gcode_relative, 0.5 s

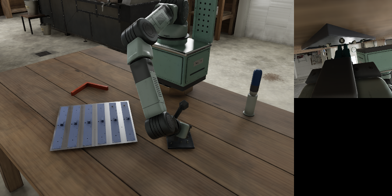R 283 284 21, -83 -12 -54, 15 -99 0, 6. Camera 975 748 609, -63 -61 -48, -70 72 0

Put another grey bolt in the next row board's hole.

G91 G1 X10.1 Y-31.7 Z37.9 A0.9 B-4.7 C0.0 S0.0
